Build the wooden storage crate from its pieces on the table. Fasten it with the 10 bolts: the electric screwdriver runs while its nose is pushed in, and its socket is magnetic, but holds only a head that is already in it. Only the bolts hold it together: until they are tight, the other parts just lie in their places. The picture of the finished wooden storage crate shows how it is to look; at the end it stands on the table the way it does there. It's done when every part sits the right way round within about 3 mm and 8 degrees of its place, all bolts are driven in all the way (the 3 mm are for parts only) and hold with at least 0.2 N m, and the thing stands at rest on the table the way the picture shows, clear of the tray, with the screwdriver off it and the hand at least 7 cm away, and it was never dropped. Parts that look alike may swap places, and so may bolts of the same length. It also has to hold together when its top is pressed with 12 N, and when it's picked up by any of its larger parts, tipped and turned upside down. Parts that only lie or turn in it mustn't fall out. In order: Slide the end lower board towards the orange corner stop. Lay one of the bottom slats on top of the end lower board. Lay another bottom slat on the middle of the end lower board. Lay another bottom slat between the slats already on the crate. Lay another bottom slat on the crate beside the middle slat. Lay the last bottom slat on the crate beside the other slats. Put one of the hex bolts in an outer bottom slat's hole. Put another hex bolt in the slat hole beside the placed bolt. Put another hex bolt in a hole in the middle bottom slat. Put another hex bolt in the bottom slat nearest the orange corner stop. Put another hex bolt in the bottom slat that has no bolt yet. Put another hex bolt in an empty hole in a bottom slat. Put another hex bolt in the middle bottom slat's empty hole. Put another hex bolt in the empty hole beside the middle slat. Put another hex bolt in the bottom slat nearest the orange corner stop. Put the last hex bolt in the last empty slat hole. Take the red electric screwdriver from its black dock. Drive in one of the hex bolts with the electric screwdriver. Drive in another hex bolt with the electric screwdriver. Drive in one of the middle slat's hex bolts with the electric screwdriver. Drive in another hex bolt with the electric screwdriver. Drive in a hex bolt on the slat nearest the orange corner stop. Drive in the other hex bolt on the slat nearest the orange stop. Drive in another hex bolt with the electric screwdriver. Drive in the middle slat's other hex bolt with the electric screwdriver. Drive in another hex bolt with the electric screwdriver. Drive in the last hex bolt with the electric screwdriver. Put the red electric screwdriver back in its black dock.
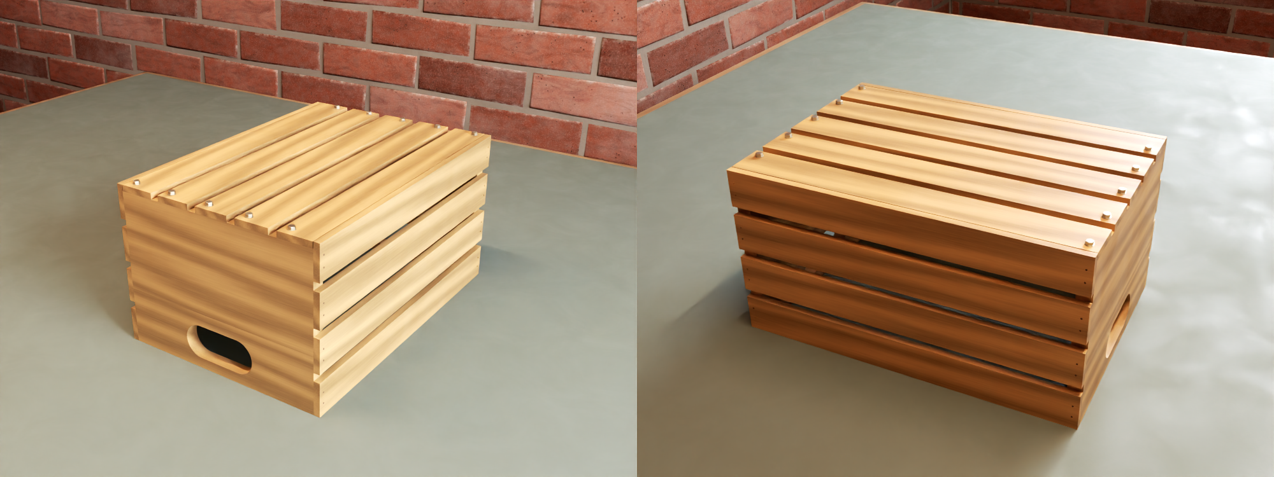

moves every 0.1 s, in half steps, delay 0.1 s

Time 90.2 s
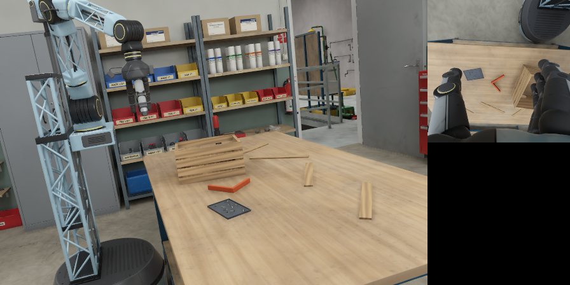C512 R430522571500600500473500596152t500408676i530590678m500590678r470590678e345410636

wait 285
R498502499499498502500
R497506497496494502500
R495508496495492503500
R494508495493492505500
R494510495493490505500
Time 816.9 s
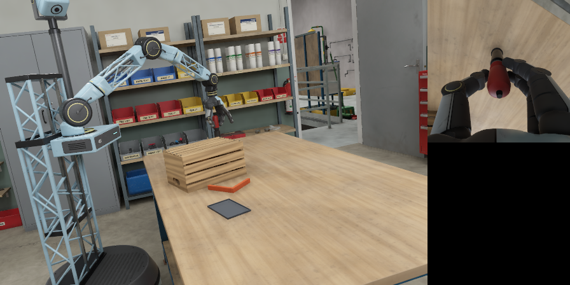C512 R495579791503600502581496558030t500471676i530516678m500524678r470595676e419456718

Rt500498500i500502500m500502500
Rt500494500i500508500m500506500r500507497
Rt500489500i500517500m500511500r500516491
Rt500489500i500521500m500511500r500517491
Rt500494500i500514500m500507500r500516490
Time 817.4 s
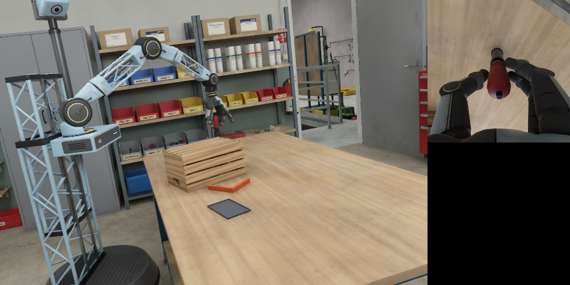C512 R495579791503600502581496558044t500464676i530526678m500531678r470604671e419456718

Rt500499500i500506500r500513491
Rr500512491
Rt500503500i500499500r500509493
Rt500502500
hold
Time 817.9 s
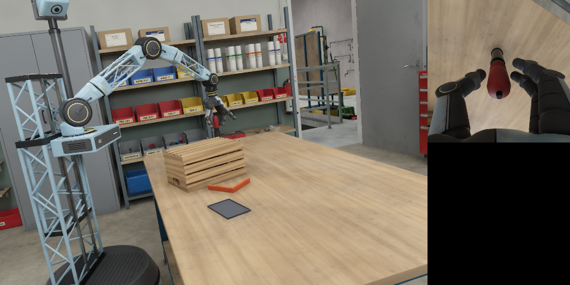C512 R495579791503600502581496558051t500461676i530536678m500536678r470624657e419456718

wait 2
R498494499t500499500i500502500m500502500
R498476499
R500456500t500497500i500503500m500502500
R501436498t500495500i500504500m500504500
R501426498t500497500i500502500m500502500
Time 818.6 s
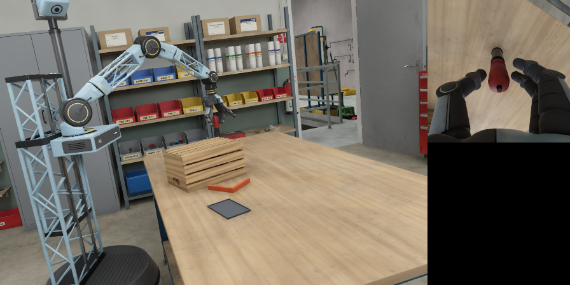C512 R495575791503600502581496558053t500461676i530537678m500537678r470625657e418454717

R500424500t500495500i500505500m500505500
R500430500t500498500i500502500m500502500
R500446500t500495500i500505500m500505500
R501462498t500495500i500504500m500504500
R500482500t500496500m500504500
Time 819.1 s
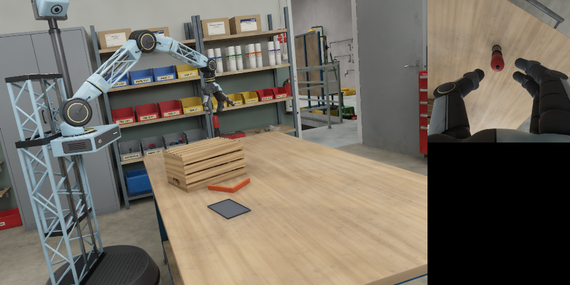C512 R495556791503600503581496558064t500455676i530543678m500543678r470625657e413447714

hold
hold
hold
hold
hold
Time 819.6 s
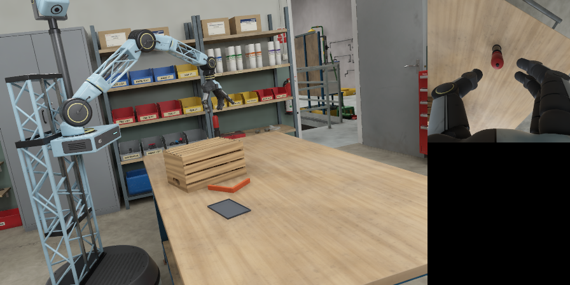C512 R495554791503600502581496558069t500453676i530545678m500545678r470625657e413447714

hold
hold
hold
hold
hold
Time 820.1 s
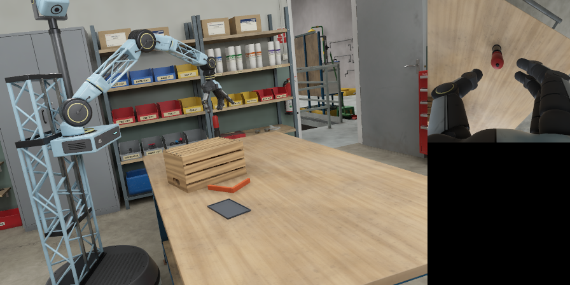C512 R495554791503600502581496558069t500453676i530545678m500545678r470625657e413447714

done
